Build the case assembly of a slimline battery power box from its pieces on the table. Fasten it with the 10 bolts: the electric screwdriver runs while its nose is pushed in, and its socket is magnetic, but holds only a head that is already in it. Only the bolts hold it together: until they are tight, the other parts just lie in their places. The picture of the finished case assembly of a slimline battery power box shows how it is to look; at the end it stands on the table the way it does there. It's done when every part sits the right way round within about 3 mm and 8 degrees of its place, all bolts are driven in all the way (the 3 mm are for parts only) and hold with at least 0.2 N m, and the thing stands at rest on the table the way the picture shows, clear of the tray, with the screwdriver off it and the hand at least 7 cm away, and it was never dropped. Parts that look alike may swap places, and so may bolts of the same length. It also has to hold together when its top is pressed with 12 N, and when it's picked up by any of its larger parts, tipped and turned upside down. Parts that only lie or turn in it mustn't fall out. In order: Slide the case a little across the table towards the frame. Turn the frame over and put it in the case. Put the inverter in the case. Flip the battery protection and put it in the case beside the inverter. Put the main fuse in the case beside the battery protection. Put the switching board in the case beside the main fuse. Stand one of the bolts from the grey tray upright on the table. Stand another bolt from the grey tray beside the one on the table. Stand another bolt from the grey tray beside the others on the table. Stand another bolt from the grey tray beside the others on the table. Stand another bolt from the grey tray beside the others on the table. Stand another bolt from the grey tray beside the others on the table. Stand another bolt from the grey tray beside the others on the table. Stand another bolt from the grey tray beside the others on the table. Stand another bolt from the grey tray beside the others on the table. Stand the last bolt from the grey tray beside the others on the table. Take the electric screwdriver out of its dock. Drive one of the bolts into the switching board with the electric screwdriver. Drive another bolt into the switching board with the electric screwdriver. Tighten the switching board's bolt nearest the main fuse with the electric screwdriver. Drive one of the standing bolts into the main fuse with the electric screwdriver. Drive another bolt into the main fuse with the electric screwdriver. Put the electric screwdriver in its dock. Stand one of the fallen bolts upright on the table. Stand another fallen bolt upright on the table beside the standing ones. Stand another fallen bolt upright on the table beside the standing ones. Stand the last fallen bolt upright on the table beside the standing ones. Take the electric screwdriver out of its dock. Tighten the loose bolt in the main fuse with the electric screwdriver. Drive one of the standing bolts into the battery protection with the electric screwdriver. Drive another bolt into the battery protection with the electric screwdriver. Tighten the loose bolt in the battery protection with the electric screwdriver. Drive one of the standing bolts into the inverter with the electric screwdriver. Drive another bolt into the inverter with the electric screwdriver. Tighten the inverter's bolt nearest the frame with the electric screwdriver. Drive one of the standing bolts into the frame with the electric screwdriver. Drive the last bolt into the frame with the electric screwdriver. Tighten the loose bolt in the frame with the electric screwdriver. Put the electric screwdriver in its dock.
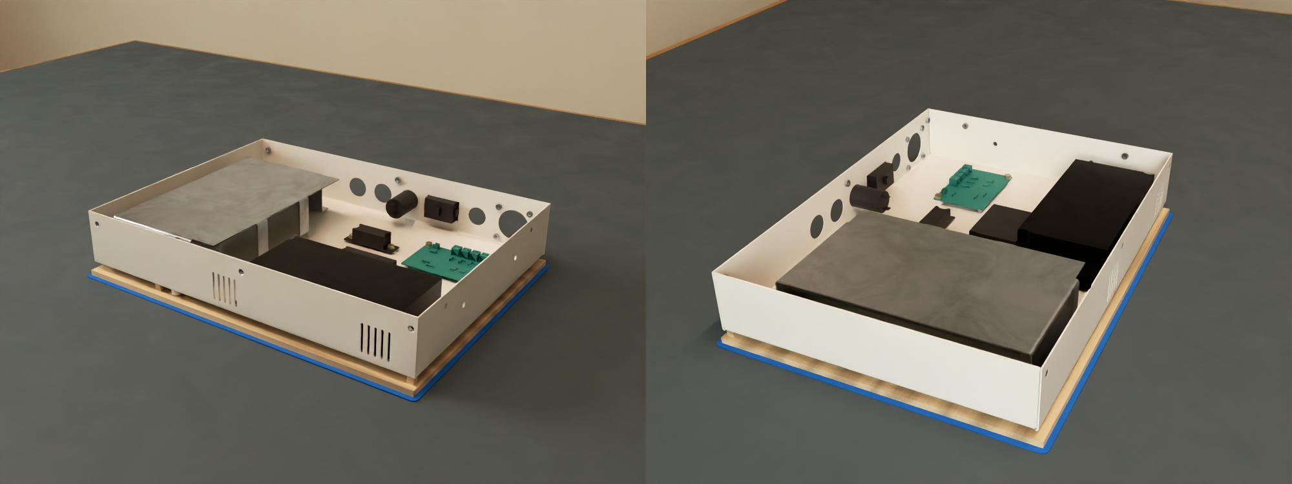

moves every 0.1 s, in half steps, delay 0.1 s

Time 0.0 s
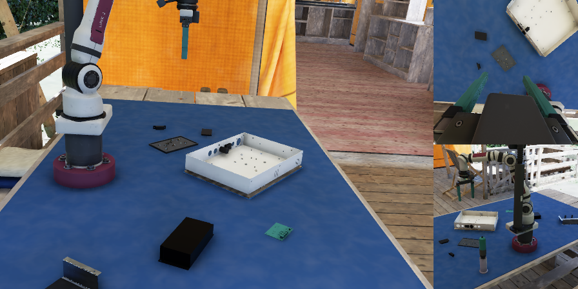C521 R478560611501600500505500400080

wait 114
R502500499500500500460
R511510490500504500460
R521526475500508500460
R532540458500514500460
R541552445500518500465
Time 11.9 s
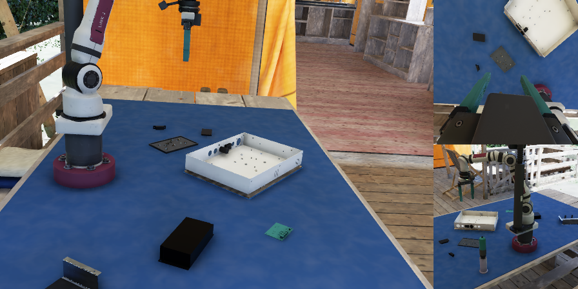C521 R481563609501600500502500400062

R545560436500522500500
R544562432499522498500
R542562429499522498500
R540562425499522498500
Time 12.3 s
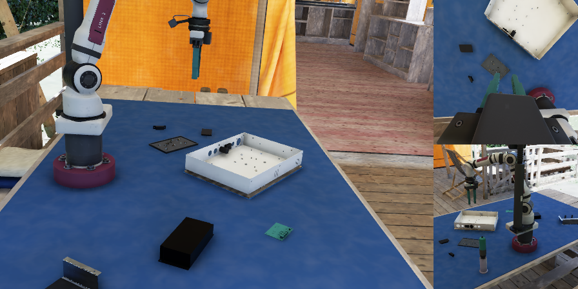C521 R490576596500600500487500401027

R537562424497522499500
R534564423497522499500
R529566422499524498500
R525564422499524498500
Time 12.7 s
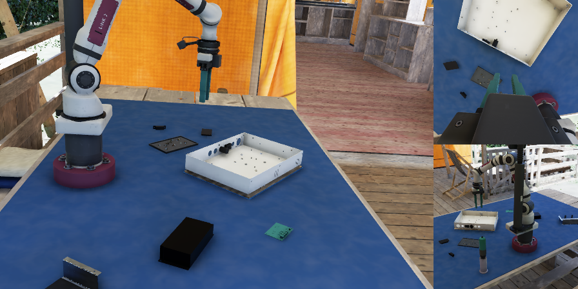C521 R497590579500600500471500404027

R522562421497522499500
R519562420497522499500
R515564420497522499500
R509564423499522498500
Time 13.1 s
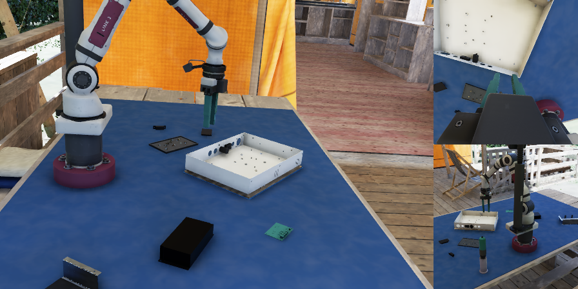C521 R502604562499600501455500411027

R503560428499520498500
R499552437497518499500
R500540457497512499500
R500528478497506499500
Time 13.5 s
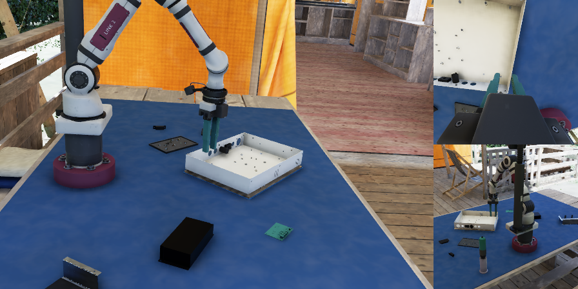C521 R503617547499600501442501419027

R500516491
hold
hold
hold
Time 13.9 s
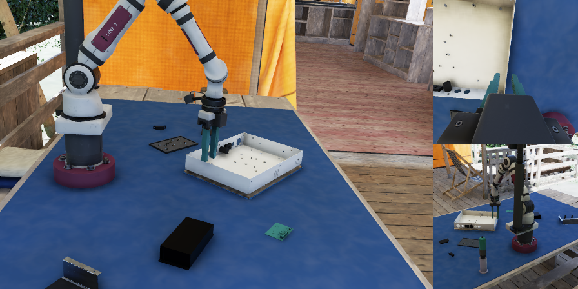C521 R503621544500600500439500420027

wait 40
R502502499
R504508495
R504518491501502497500
R503526492
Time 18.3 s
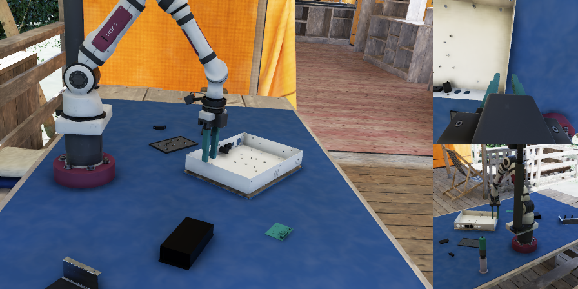C521 R503622544500600500439500420027

R503528496
R502524499
R500518500
R500510500
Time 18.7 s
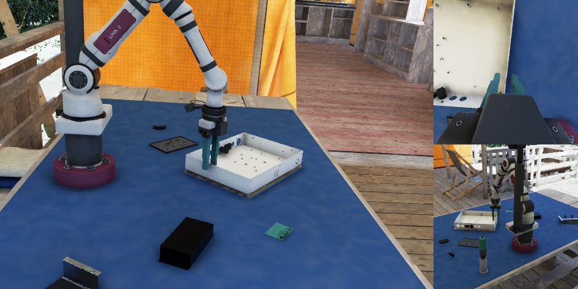C521 R504628543501600501439501421027

R500504500
hold
hold
R500500500500500500474
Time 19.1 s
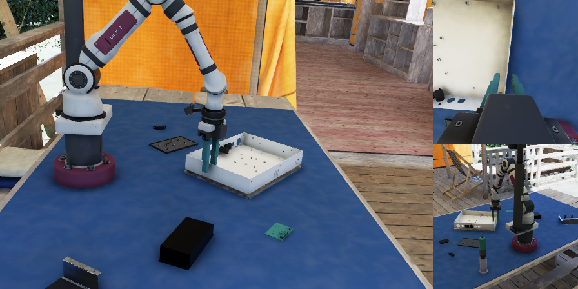C521 R504629543501600501439501421027

hold
hold
hold
hold
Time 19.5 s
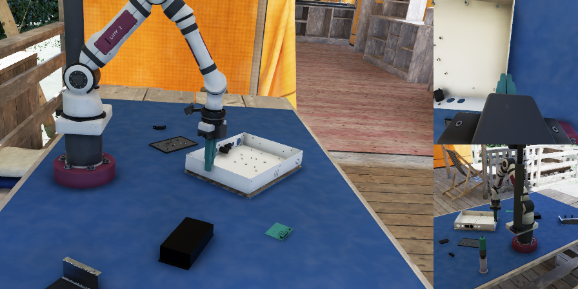C521 R504629543501600500439501421001

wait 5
R500500500
R493500495
R486500490
R477500483
R469500475
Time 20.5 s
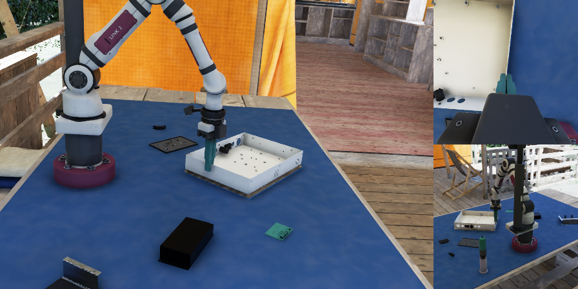C521 R503629543501600501439502421001

R466500475
R466500473
R467500472
R467500472
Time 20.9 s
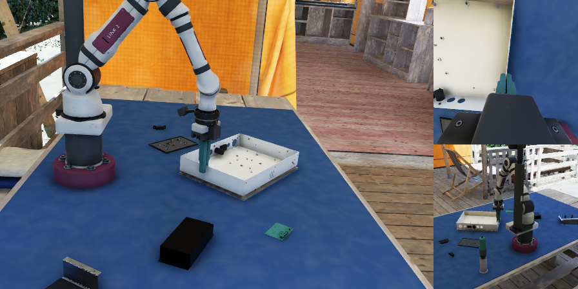C521 R499629538502600501439502421001

R467500472
R467500472
R468500474
R468500474
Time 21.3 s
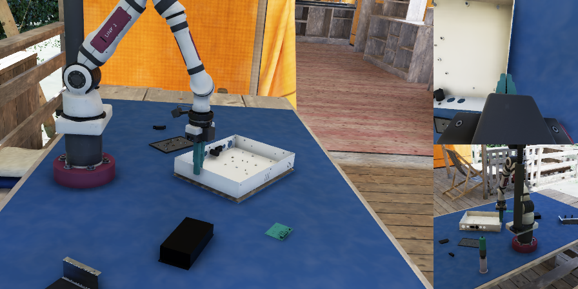C521 R495629535502600501439502421001

R471500479
R476500483
hold
hold
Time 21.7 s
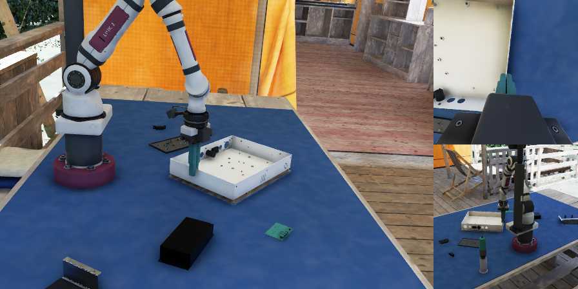C521 R492629532502600501439502421001

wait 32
R487500493
hold
hold
hold
hold
hold
hold
hold
hold
hold
hold
R487500493499500503525
hold
hold
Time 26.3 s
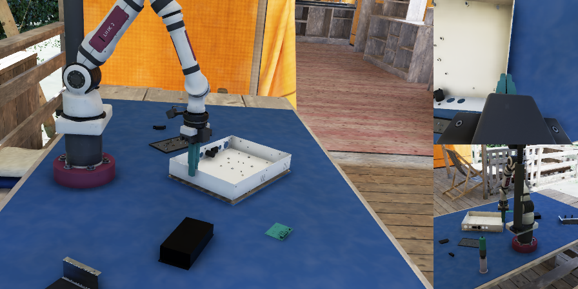C521 R491629532501600500439501421012

hold
R500500500500500500500
hold
R500498500
R502486499
R502474499
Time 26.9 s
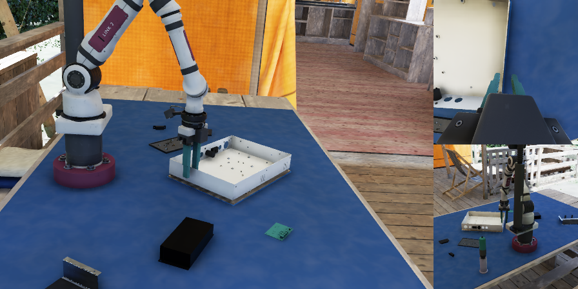C521 R491629531501600500439501421026

R500462500
R501456497500502500500
R510470484502514499500
R517486468502526499540
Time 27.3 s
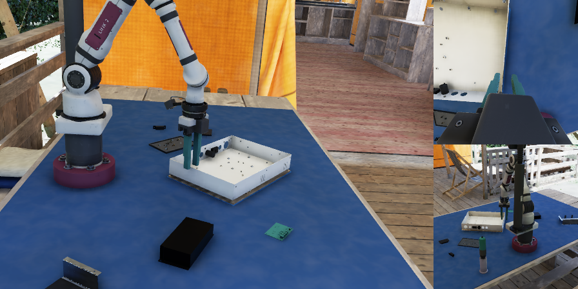C521 R491620531502600500437501422026

R522496448502540499540
R526502432504550498540
R526504424503556496540
R524506420503556496537
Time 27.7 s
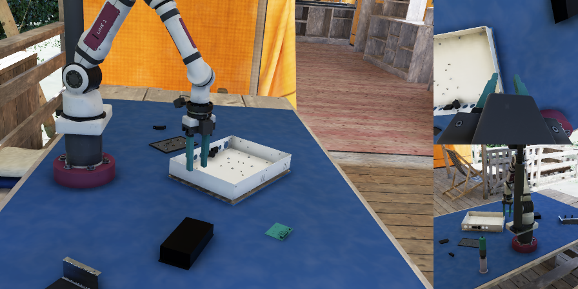C521 R496620521503600502419504442043

R522506416503556496500
R517504412503556496500
R512504410503556496500
R506506409501556497500
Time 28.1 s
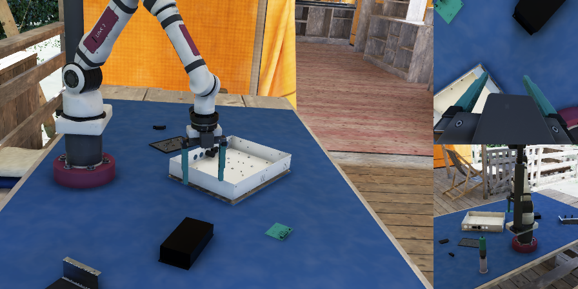C521 R500621503506600504402507481080

R501506407501556497500
R495504403502556495500
R489506402502556495500
R487508401503556496500
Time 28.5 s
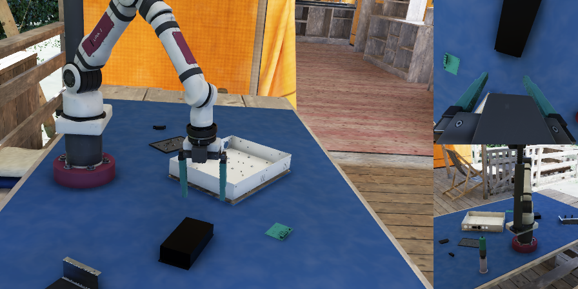C521 R501622483510599503403509523080

R481508399503556496500
R477506399501556497500
R471504400501556497500
R466504400502556495500
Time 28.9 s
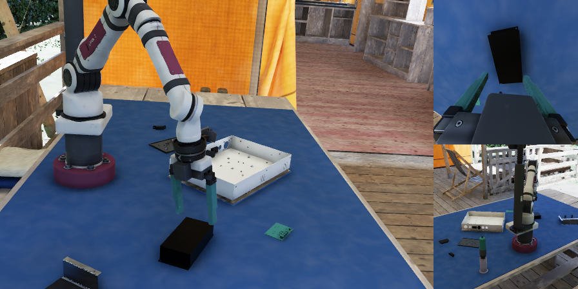C521 R497623462514599502422510562080

R460504401503556494500
R454504404503556496500
R450506404503554496500
R444508405502552495500
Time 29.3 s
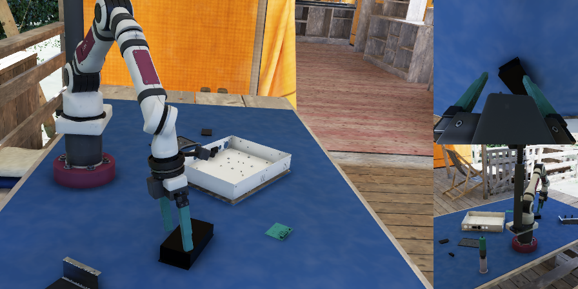C521 R489624441517599499454509589080

R435508410502552495500
R429504415503552496500
R428504418503552496500
R424504420503550494500
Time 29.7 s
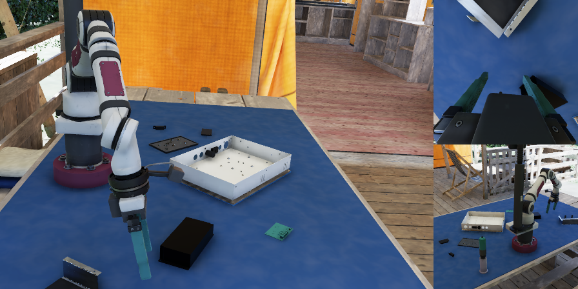C521 R473625419520598495497506600080

R421506422503548494500
R419508427502548495500
R423506439502544495500
R434504451501536497500
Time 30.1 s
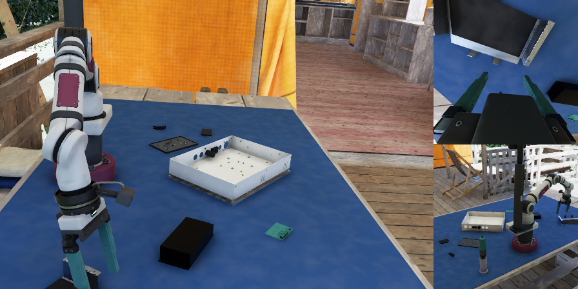C521 R459626405522597491530502596080

R460510467499522498500
R485514483500510500500
R496510493
R499504498498502501500
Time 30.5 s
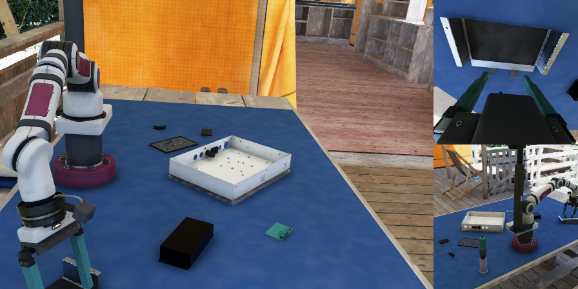C521 R449628398522597489546500589080

hold
hold
hold
hold
hold
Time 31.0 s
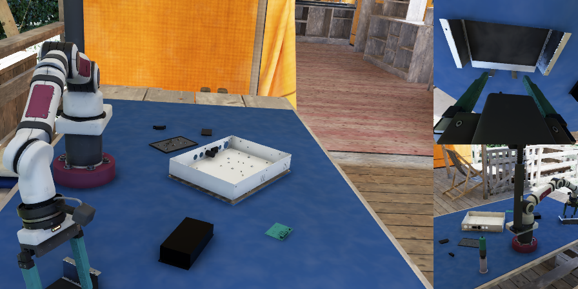C521 R449628397521597488547501588080

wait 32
R501504497
R505514488499500498500
R510524484
R511534487
R509536491
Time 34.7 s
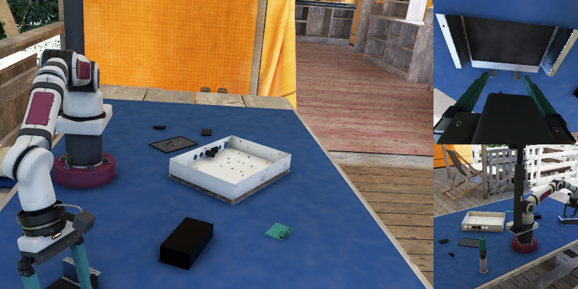C521 R450631395522597488547501588080

R508528494
R505516497
R502508499
hold
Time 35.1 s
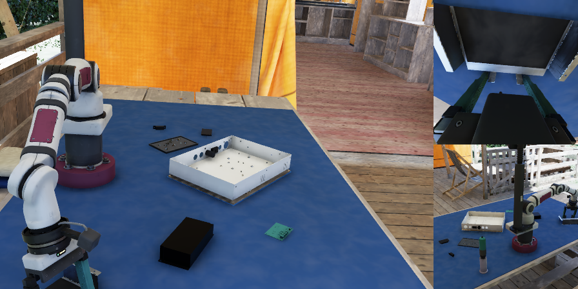C521 R452637394522597488547501588080

hold
R499500498500500500460
R499500498500500500460
R500500500500500500460
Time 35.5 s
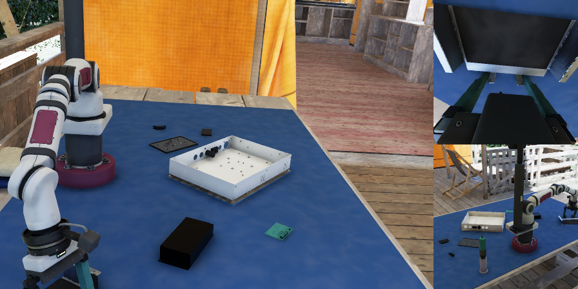C521 R452638394522597487547501588080

R500500500498500501460
R500500500498500501490
R500500500500500500490
R500500500500500500490
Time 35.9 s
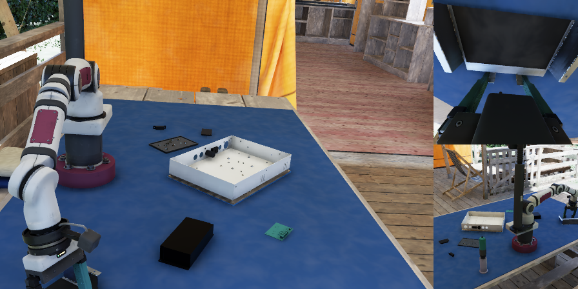C521 R452638394522597487547501588071

hold
hold
hold
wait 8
R501492497
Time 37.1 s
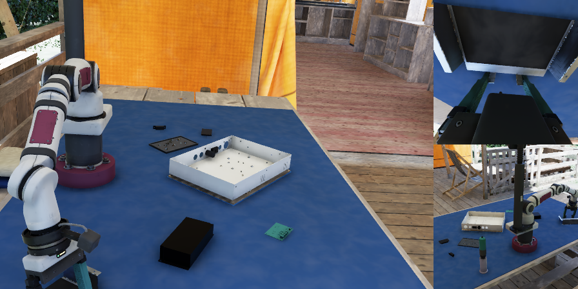C521 R452638394522597487547501588071

R501486497
R500480500
R499480503
hold
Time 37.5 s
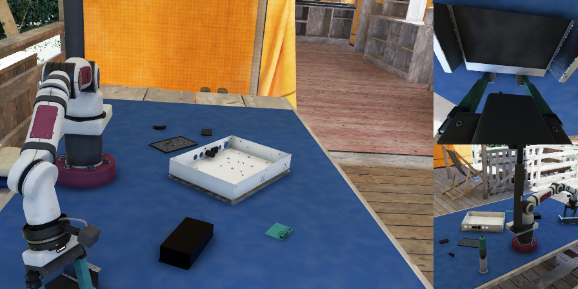C521 R452635394522597487547501588071

R500496500
hold
R500498500
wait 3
R500498500501500502500
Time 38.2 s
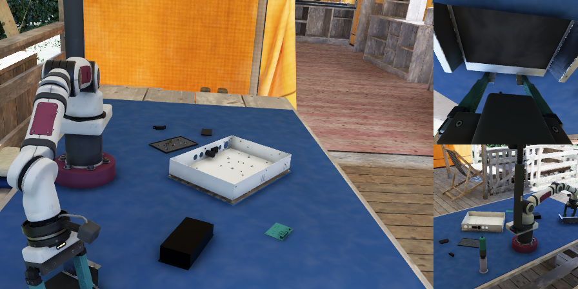C521 R452634394522597487547501588071

hold
hold
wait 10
R498498501
R498492501
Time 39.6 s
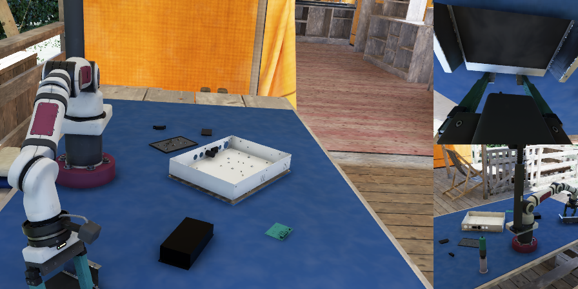C521 R452634394522597487547501588071

R499488503501496502500
R500488509501486502500
R499492516501476502500
R500498525502464504500
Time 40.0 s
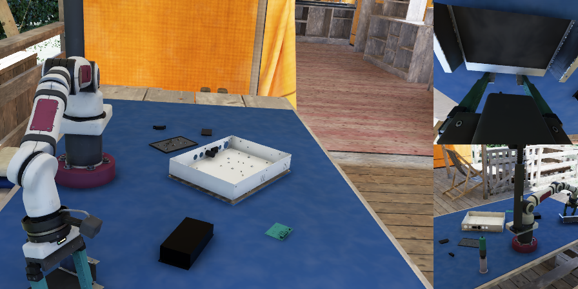C521 R452632395522597489541501591071

R501502529502454504500
R501504529503452501500
R500504530503452501500
R500502530503450501500
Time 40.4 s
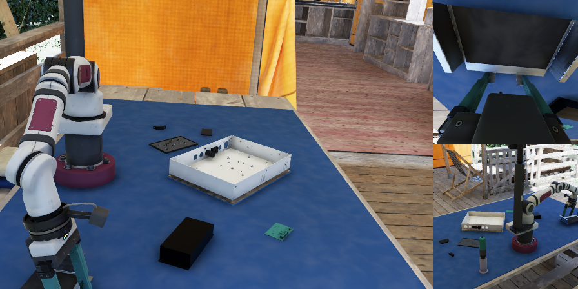C521 R452633401524597498508501600071

R500502530502452499500
R500502525501460497500
R501504520502470499500
R499510512500482500500
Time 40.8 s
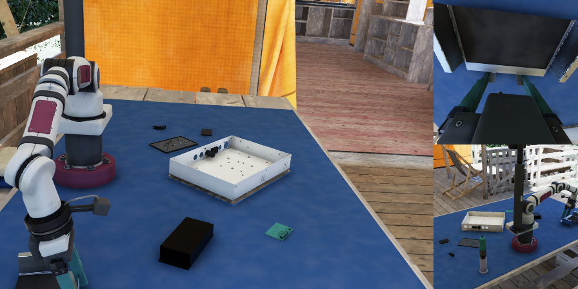C521 R452634407524597507472500596071

R500514504500492500500
hold
hold
R500498500
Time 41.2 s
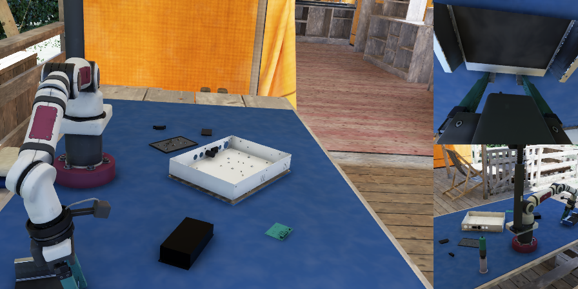C521 R452636408524597508469500595071

hold
hold
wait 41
R500504500498500501500
R499508498
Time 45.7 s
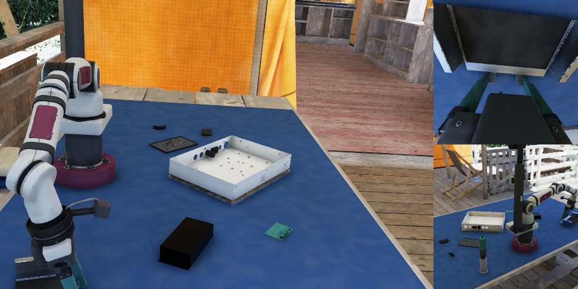C521 R452636408524597508469500595071

R497506499
hold
R500500500
R500502500
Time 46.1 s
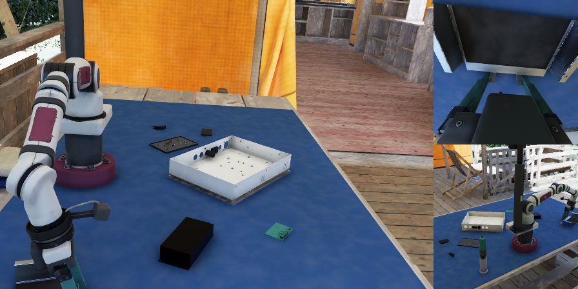C521 R452637408524597508469500595071

R500504500
hold
R500502500
hold
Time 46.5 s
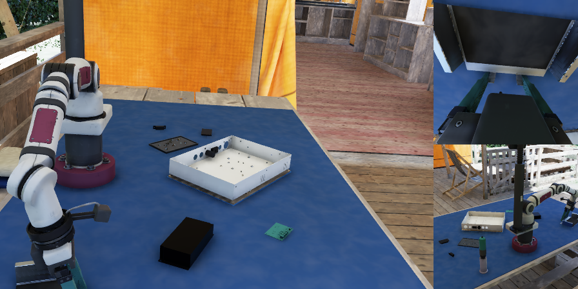C521 R452638408524597507469501595071

R500498500
hold
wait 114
R500500500500500500514
hold
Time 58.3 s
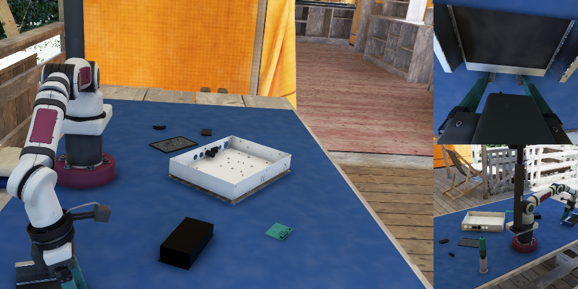C521 R452638408524597508469500595071

hold
hold
hold
hold
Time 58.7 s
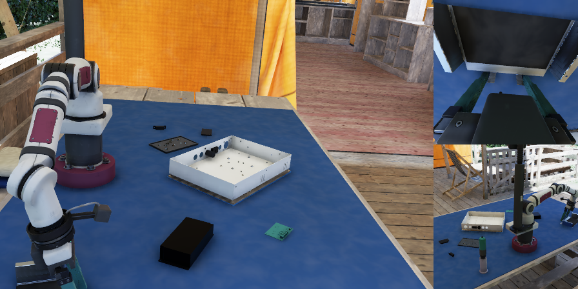C521 R452638408524597507469500595080

R497494499
R495482498
R492468497
R487456498
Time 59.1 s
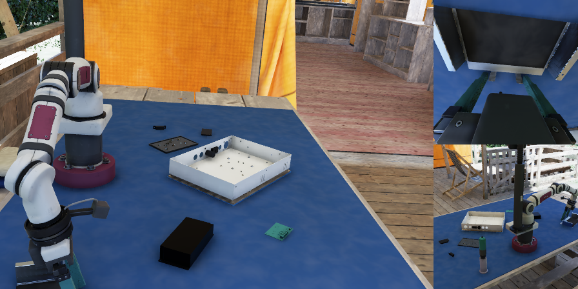C521 R451635408524597508469500595080

R488458499500500504500
R495472498496500513500
R503486501493500526500
R508494503488500538500
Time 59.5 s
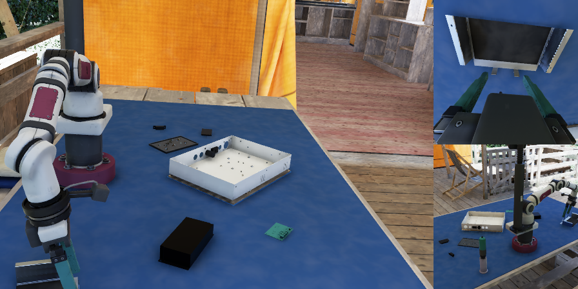C521 R449627407517598505469500595080

R510496502486500543500
R508498503487500540500
R505502502489500531500
R503510501493500517500
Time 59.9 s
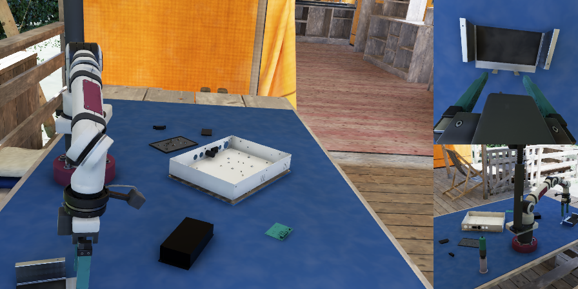C521 R451627407488599496469500595080

R500512500497500508500
hold
hold
hold
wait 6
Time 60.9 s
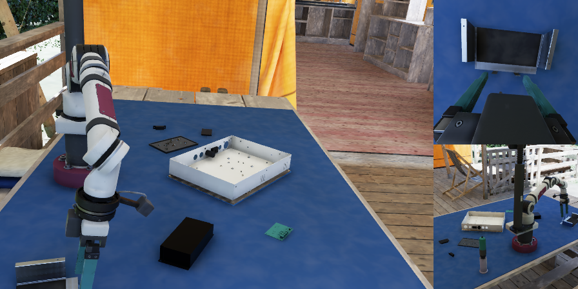C521 R451628407482598494469501595080

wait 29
R500502500
R500512500
R497524499500502500500
R495534498
R495540498
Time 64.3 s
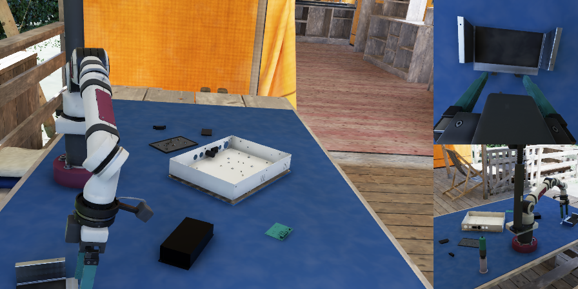C521 R451632407482598494469500595080

R497532499
R497520499
R499510498
R500504500
